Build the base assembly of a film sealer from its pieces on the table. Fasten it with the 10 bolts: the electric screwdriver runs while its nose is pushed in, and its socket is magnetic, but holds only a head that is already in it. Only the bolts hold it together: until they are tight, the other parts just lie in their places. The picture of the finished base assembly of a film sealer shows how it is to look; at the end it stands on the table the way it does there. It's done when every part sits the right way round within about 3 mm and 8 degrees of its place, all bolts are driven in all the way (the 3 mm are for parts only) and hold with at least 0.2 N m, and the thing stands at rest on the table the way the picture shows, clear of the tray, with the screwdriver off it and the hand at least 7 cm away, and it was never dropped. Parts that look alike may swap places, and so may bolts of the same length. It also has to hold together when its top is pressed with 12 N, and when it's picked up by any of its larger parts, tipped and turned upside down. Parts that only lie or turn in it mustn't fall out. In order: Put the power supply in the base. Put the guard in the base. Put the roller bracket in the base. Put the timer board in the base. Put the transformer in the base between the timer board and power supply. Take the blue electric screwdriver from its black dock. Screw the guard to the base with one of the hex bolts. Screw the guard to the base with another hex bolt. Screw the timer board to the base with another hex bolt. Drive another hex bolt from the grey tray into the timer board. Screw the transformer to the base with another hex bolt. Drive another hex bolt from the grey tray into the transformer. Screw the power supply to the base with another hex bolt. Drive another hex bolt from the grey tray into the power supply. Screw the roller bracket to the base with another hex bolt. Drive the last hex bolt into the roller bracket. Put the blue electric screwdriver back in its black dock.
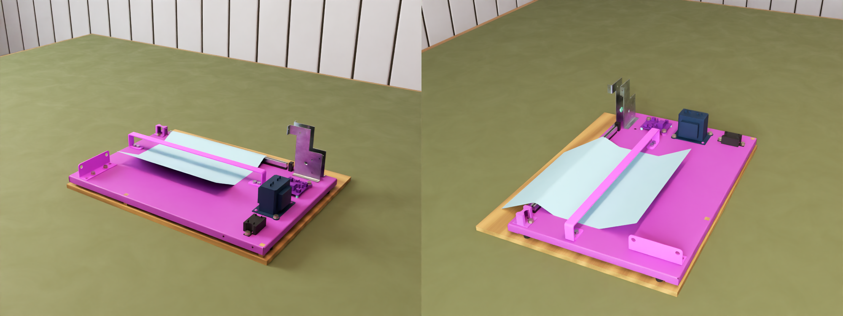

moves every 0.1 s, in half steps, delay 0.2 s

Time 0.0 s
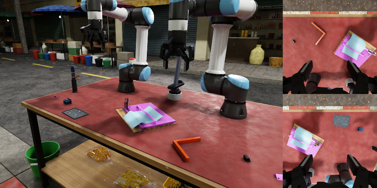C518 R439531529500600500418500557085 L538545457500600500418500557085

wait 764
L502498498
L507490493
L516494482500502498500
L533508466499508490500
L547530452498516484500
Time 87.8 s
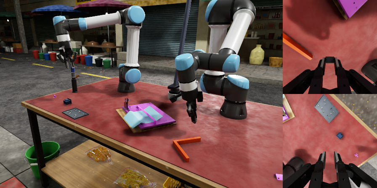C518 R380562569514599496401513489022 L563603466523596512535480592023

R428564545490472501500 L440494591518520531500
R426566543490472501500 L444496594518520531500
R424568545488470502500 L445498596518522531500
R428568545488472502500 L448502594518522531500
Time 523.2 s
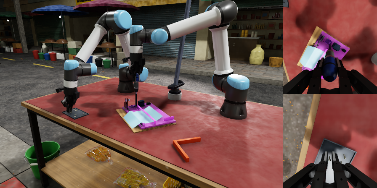C518 R391621524483598505531501595010 L493575536499600500555500584029

hold
hold
hold
hold
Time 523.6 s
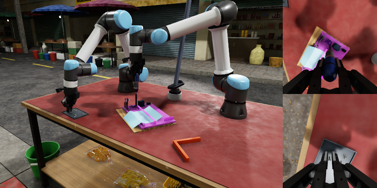C518 R391621524483598505531501595010 L493575536500600500555500584029

hold
hold
hold
hold
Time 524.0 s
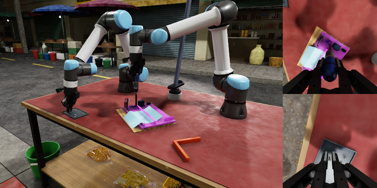C518 R391621524483598505531501595010 L493575536500600500555500584029

hold
hold
R500502500500500500495
R500502500500500500495 L502504500
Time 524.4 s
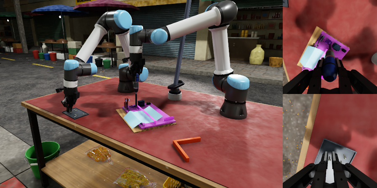C518 R391621524483598505531501595010 L493575536500600500555500584029

R500504500500500500495
L502506500
hold
L502506500
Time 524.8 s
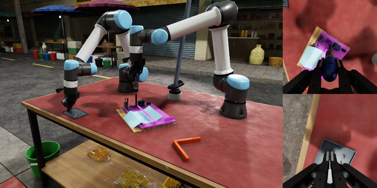C518 R391621524483598505531500595002 L493575536499600500555500584029

L502506500
hold
L502508498
L500508498
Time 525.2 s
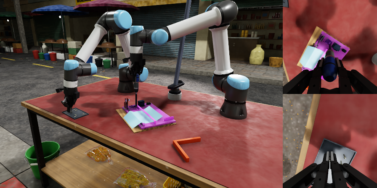C518 R391621524483599505531500595002 L493575536499600500555500584029

L500508498
L500512498
hold
L500510500
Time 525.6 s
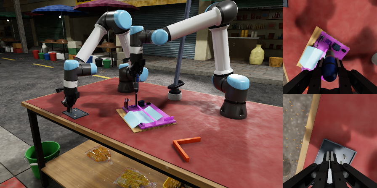C518 R391621524483599505531500595002 L493576536499600501555500584029

hold
L500508502
hold
hold
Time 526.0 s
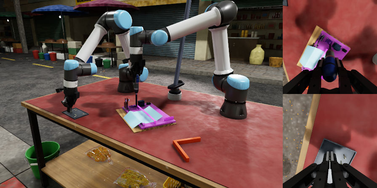C518 R391621524483599505531500595002 L493576536500600500555501584029

hold
hold
L500506500
hold
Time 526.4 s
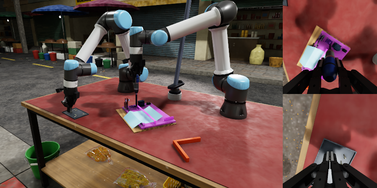C518 R391621524483599505531500595002 L493576536500600500555501584029

L500506500
hold
hold
hold
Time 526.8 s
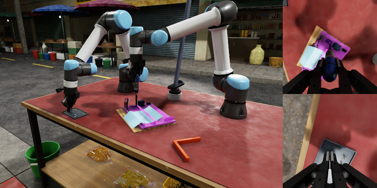C518 R391621524483599505531500595002 L493576536500600500555500584029

hold
hold
hold
hold
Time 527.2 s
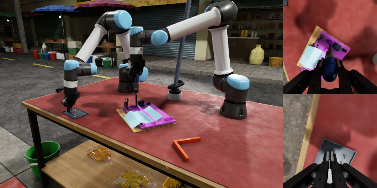C518 R391621524483599505531500595002 L493576536500600500555500584029

hold
hold
hold
hold
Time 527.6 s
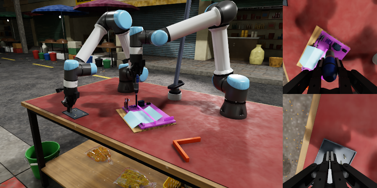C518 R391621524483599505531500595002 L493576536500600500554500584029

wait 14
R500500500
R500494500
R500484498500500498500
R506466499501498492500
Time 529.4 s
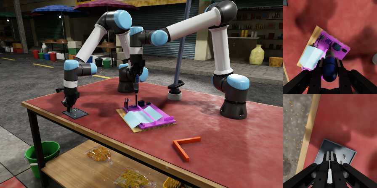C518 R391621524484599505531500595002 L493576536500600500555500584029

R518456504503496480500
R535450511503492462500
R550452519501492446500
R563456526496494435500
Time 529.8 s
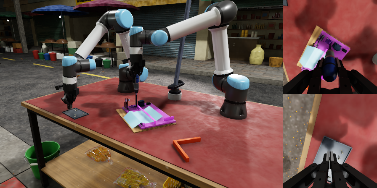C518 R393614525490599506530498595002 L493576536500600500555500584029

R573466530493496432500
R575474528487500432500
R575478526482506433500
R577480526480512437500
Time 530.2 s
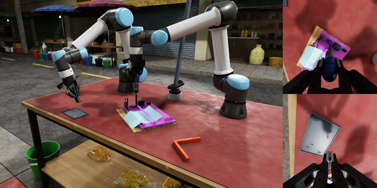C518 R406605530533594504521489597002 L493576536500600500555500584029

R580482524478518439500
R578486522475524442500
R576492522473530446500
R574498520472534450500
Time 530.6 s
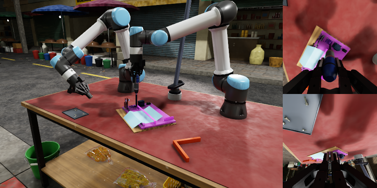C518 R423601535570570487524493597002 L493576536500600500555500584029

R571504515473536456500
R563506510478536465500
R552506505485530474500
R533506498492516487500
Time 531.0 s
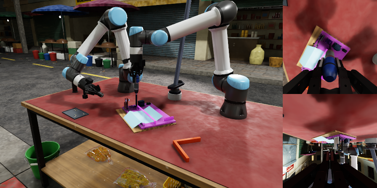C518 R439601539583536457546500589002 L493576536500600500555500584029

R519506496
hold
hold
hold
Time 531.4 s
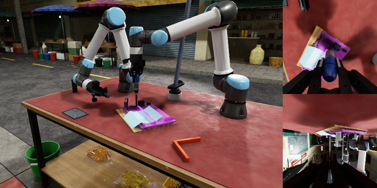C518 R447602539580523444558500582002 L493576536500600500555500584029

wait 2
L500500500
L500494500
L500496500
L500496500500498500500
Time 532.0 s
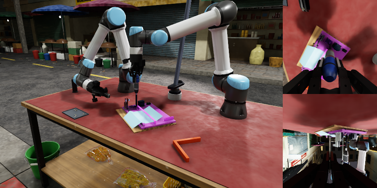C518 R448602539580523444558500582002 L493576536500600500555500584029

L500496500500484500500
L500498500500468500500
L500498500502458500500
L500498500502452500500
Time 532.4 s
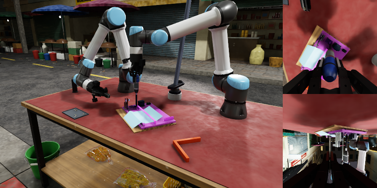C518 R448602539580523444558500582002 L493576536500600500550500587029

L500498502500446500500
L500498502500442500500
L500498500502442500500
L500496500502442500500
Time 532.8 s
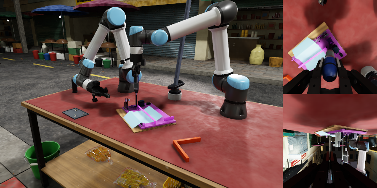C518 R448602539580523444558500582002 L493576536500600500516500599029

L500496500502444500500
L500496500502448502500
L500496500502454502500
L500496502500460500500
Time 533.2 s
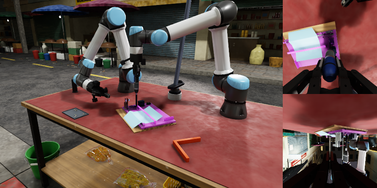C518 R448602539580523444558500582002 L493576536500600500472500596029

L498500500500476500500
L498502500
L500506500
L500510500500500502500
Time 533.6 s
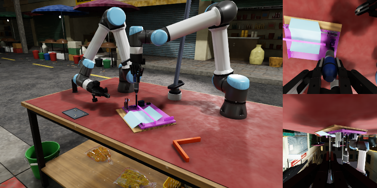C518 R448602539580523444558500582002 L493576536500600499446501584029

hold
L500508500
hold
hold
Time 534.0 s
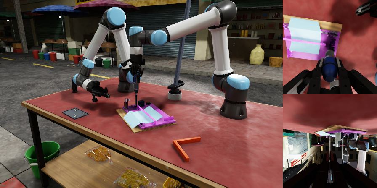C518 R448602539580523444558500582002 L493577536500600500445500584029

hold
hold
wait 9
L500502500
L500496500
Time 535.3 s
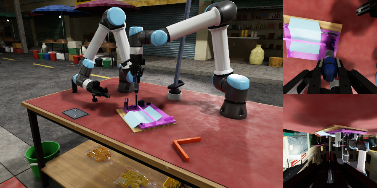C518 R448602539580523444558500582002 L493577536500600500446500584029

L500494500500498502500
L498494500500494502500
L498492500500492502500
L500492500502490502500
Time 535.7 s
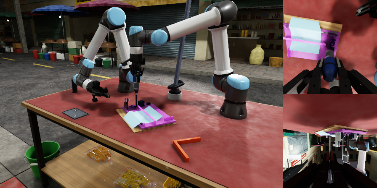C518 R448602539580523444558500582002 L493576536500600500444500583029

L502490500502492502500
L502488498500496500500
L502482498
L504478501
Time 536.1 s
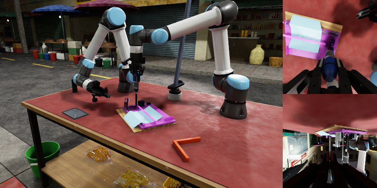C518 R448602539580523444558500582002 L493574536499600500439499580029

L504474501
L502472500
L500476500
L498482500
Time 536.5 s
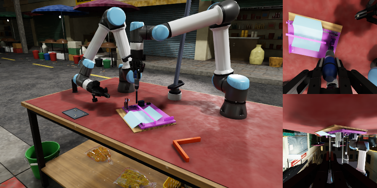C518 R448602539580523444558500582002 L494570536499600500439500579029

L498488500
hold
hold
hold
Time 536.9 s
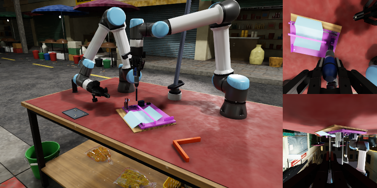C518 R448602539580523444558500582002 L493566536499600500439500579029

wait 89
L500496502
L500486502
L498474500
L488458498498504500500
L472444498498508500500
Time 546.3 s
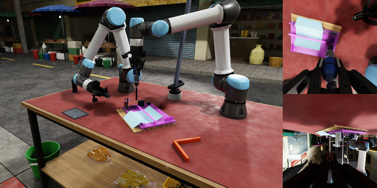C518 R448602539580523444558500582002 L493564536499600500439500580029

L454428498500510498500
L441424501500510498500
L427432503500512500500
L419446504500514500500
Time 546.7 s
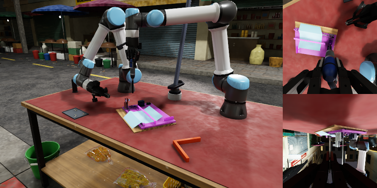C518 R448602539580523444558500582002 L486551536500600499444501583029

L411458501502514500500
L407470500502512500500
L405490502500512500500
L411510505500512500500
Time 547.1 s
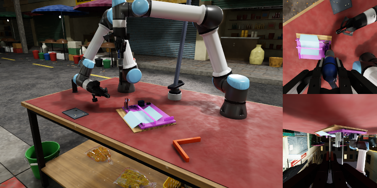C518 R448602539580523444558500582002 L468540536500600500453500588029

L433532503500510500500
L455546502500508502500
L479540503
L494526501
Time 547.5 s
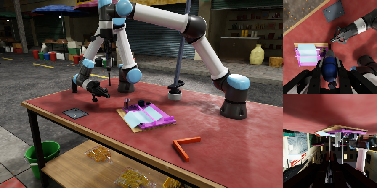C518 R448602539580523444558500582002 L451544537501600499460501592029

L500512500
L500504500500500500500
hold
hold
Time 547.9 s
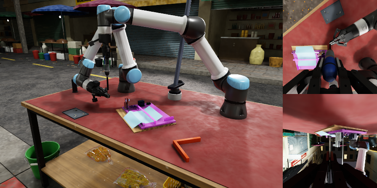C518 R448602539580523444558500582002 L449549537500600499461501592029

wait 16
R500500502500500498500
R500498502498500498500
R500498500497500496500
R500500500495500493500
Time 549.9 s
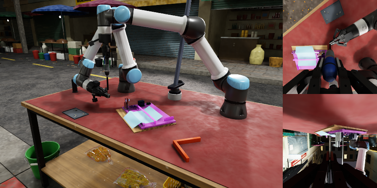C518 R448602539580522444558500582002 L449549537500600499461501592029

R500502500495500493500
R500502498497500494500
R500502498497500496500
hold
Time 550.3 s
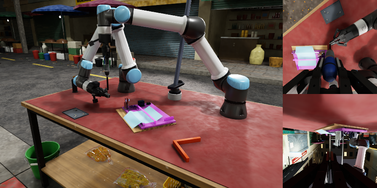C518 R448602539580517443558500582002 L449549537500600499461501592029

R502500500498500498500
hold
hold
hold
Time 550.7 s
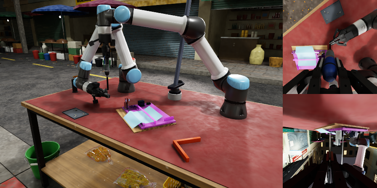C518 R448602539581514443558500582002 L449549537500600499461501592029

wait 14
L502502500
L504508501
L506514503
L506518503
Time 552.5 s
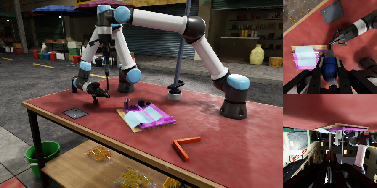C518 R448602539581514443558500582002 L449550537500600499461501592029

L504518502
L502516500
L500510500
L500504500
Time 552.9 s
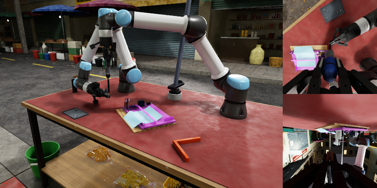C518 R448602539581514443558500582002 L450554538500600499461501592029

L500502500
hold
hold
hold
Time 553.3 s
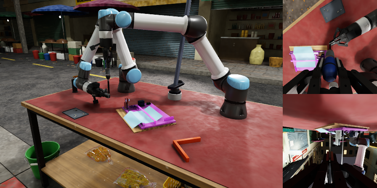C518 R448602539581514443558500582002 L450555538500600499461501592029

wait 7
L500504502
L500506502
hold
hold
hold
